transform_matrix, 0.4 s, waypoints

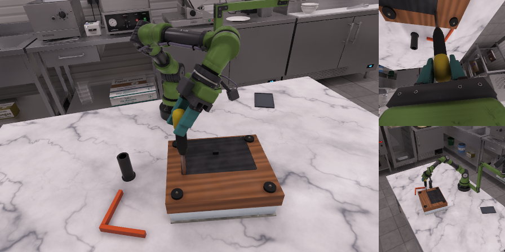R 495 -71 276, 11 -59 -80, 98 18 0, 39. Camera 941 -127 592, -80 16 -58, 23 97 -5
matrix: -0.144 0.983 0.110 0.495 0.790 0.181 -0.586 -0.071 -0.597 0.003 -0.803 0.276; gripper: 0.039

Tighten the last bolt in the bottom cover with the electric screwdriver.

matrix: -0.156 0.981 0.115 0.496 0.788 0.193 -0.585 -0.072 -0.596 0.000 -0.803 0.271; gripper: 0.029
